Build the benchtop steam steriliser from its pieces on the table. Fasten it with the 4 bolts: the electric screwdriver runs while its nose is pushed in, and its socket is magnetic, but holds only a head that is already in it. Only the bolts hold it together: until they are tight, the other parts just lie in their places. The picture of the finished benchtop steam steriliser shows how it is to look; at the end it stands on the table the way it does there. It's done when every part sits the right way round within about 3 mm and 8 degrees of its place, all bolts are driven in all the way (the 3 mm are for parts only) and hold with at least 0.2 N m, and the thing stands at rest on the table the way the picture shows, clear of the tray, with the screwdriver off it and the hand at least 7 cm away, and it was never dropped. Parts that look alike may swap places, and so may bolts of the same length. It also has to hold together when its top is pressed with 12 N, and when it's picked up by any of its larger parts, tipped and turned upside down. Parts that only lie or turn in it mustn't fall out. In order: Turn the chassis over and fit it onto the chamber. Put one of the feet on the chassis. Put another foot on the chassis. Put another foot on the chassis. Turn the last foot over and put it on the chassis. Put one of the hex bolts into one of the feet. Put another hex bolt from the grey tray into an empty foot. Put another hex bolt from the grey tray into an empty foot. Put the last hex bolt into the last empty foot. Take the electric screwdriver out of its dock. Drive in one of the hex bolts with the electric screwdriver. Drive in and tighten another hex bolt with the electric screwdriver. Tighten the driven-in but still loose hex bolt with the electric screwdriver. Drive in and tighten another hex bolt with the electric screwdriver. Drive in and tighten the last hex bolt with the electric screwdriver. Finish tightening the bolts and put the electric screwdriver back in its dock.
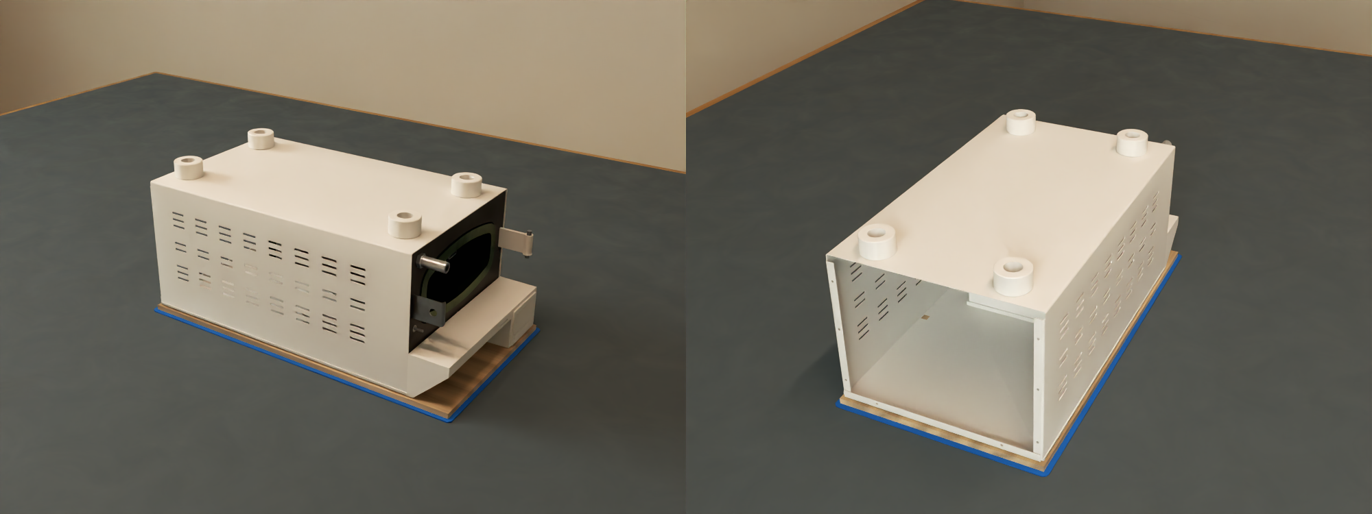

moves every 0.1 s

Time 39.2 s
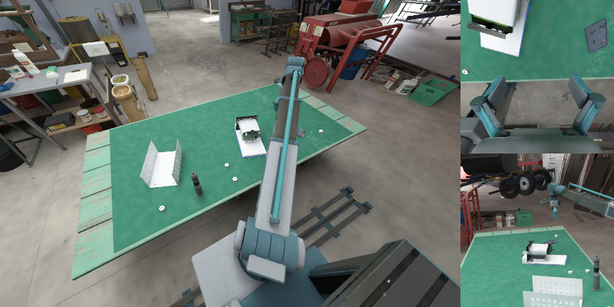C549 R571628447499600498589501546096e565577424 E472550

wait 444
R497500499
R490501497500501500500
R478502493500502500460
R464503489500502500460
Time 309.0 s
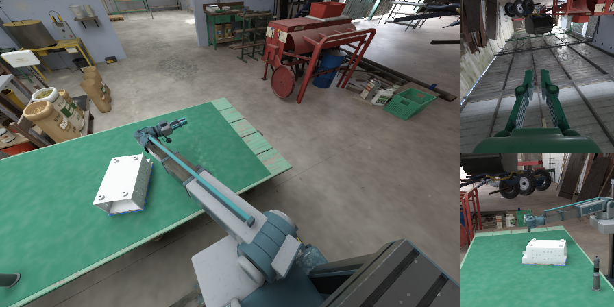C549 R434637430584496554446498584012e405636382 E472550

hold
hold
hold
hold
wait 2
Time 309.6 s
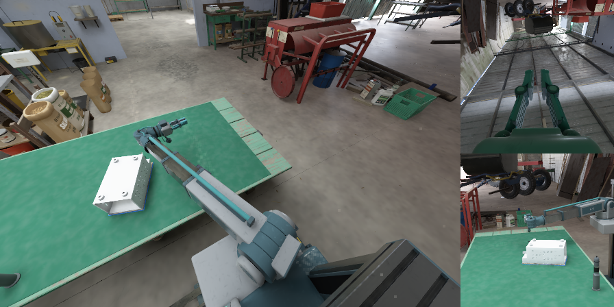C549 R434637430584496554446498584012e404636382 E472550

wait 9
R500501499500500501500
R501502498501500503500
R502505496501501506500
R502508493502502511500
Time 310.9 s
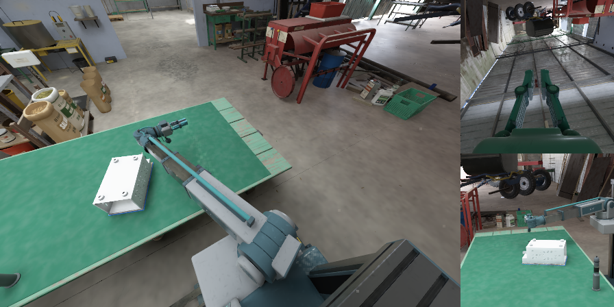C549 R434638429584500554446494584012e405635381 E472550

R503510491503504515500
R504512489504505519500
R505514489504506521500
R505515488504507521500
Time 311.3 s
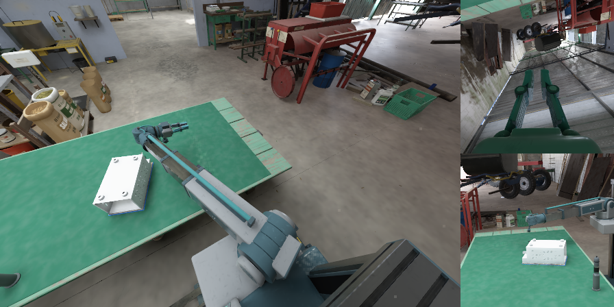C549 R435642426586514550453481586012e405631380 E472550

R504515488505508521500
R504514487505509520500
R505514487505510520500
R505514487504511520500
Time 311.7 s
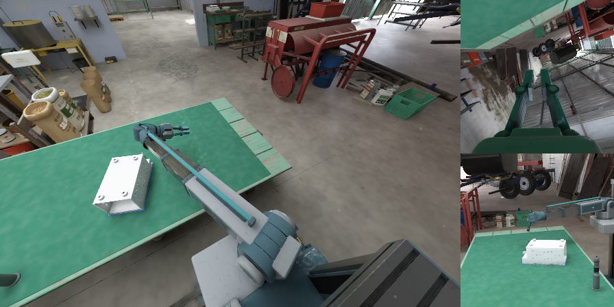C549 R437648421584535541471464589012e407627380 E472550

R504514488504511520500
R504514488504512519500
R504514488504513518500
R504515487504513518500
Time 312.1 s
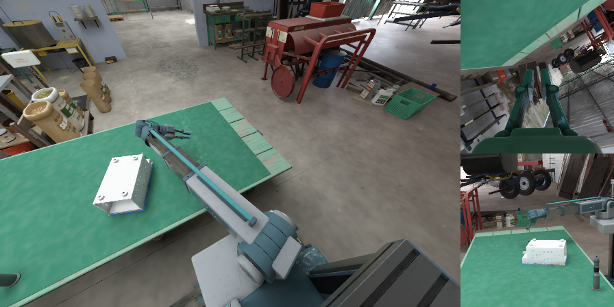C549 R438652417580550533491456589012e411623381 E472550

R504515487504514518500
R504514487504515517500
R504514488504515517500
R503514488503516516500
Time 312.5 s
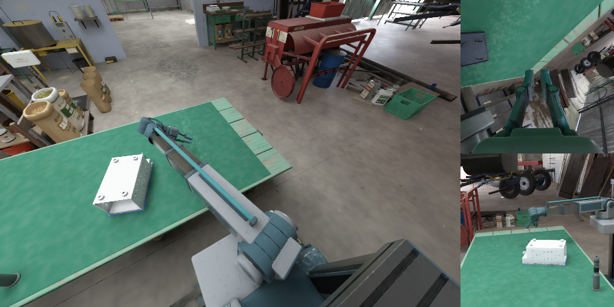C549 R440658412572566521520451585012e416620381 E472550

R504514487503516516500
R504514487502517515500
R504515488502517515500
R503515488502518514500
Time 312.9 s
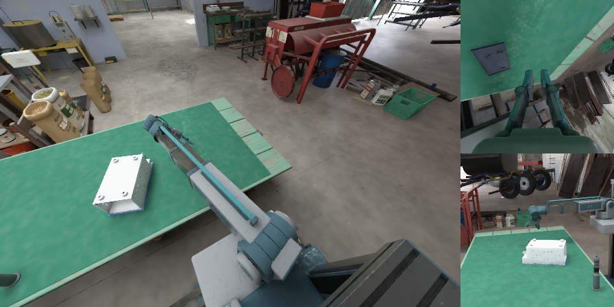C549 R441663408561578510545455577012e422619383 E472550

R503514489501518514500
R504514488501519513500
R503514488500519513500
R503515487500519512500
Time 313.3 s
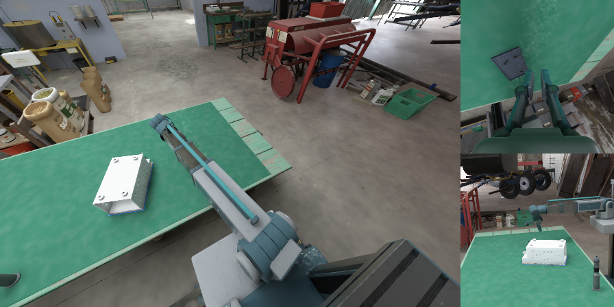C549 R442668404549587498568463563012e429619384 E472550

R503515488500519512500
R503515488499520512500
R503514488499520511500
R504514488498520511500
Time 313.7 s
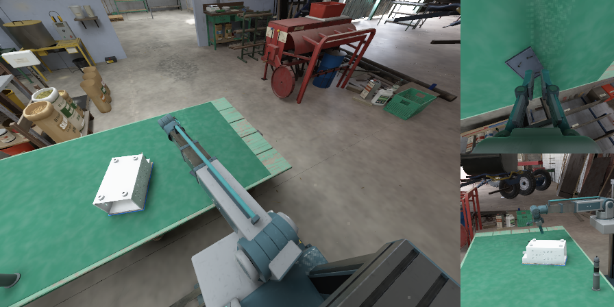C549 R443673399535593487586474544012e437620386 E472550

R504514488497520510500
R504515489497521510500
R503515489497521509500
R503516488496521509500
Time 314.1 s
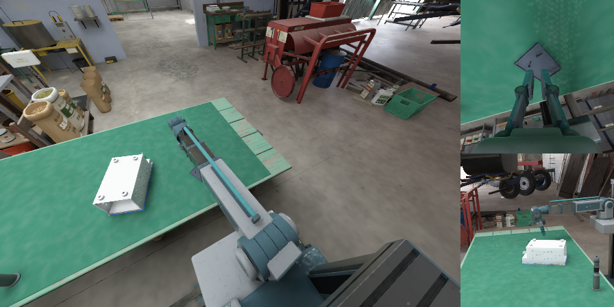C549 R444679395519595477597486522012e446623386 E472550

R503516487495520509500
R503517488495520508500
R503517489494520508500
R503518490494519507500
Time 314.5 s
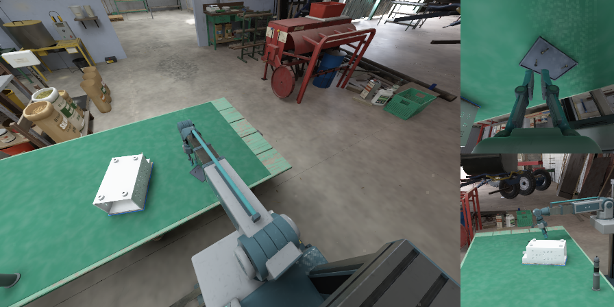C549 R445685391503595468600496498012e455628387 E472550

R503518491495516506500
R502516493496512504500
R501513495497508503500
hold
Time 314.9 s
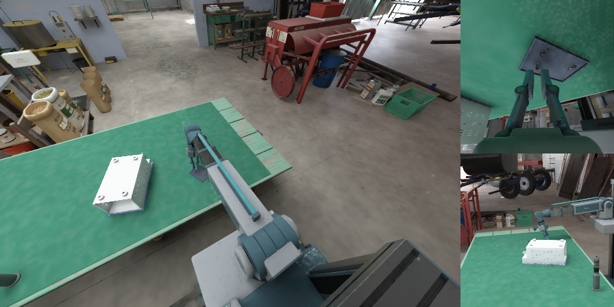C549 R446690389494593464599501484012e461634387 E472550

hold
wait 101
R500501499
R499501498
R499502496
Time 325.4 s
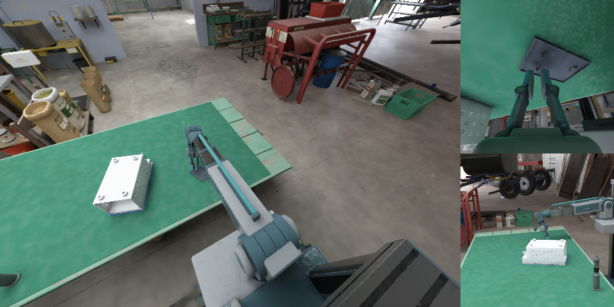C549 R446691388493593464599501483012e461635386 E472550

R499502494
R499503493
R499503494
R499503494
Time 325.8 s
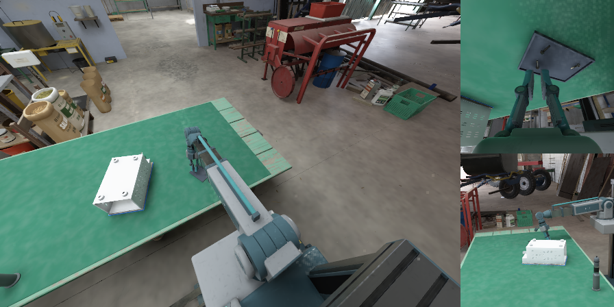C549 R445692386493593464599501483012e461636384 E472550

R499504495
R500505495
R500505496
R500505496
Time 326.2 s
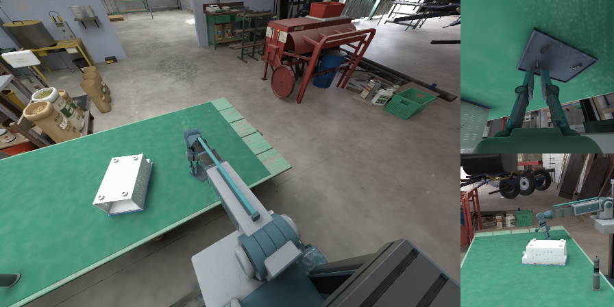C549 R445693384493593464599501483012e461637383 E472550

R500506497
R500506499
R500506500
R500505500
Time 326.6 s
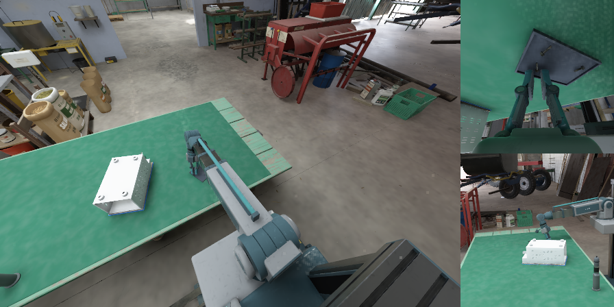C549 R445696384493593464599501483012e461639382 E472550

hold
hold
R500500500
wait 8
R500500500500500499489
hold
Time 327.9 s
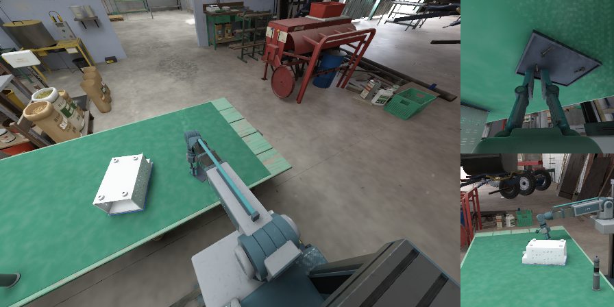C549 R445696384493593464599501483012e461639382 E472550

hold
hold
hold
R500501500
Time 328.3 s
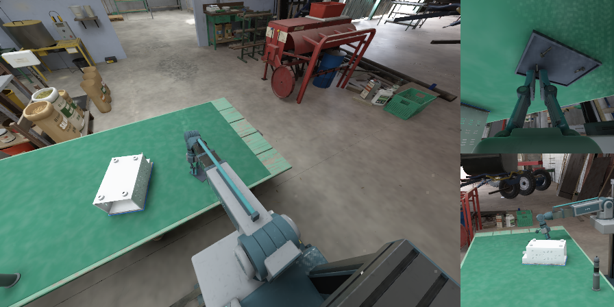C549 R445696384494593464599500483007e461639382 E472550

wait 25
R500495500
R499487500501499500500
R495477496503495499500
R490471492506490497500
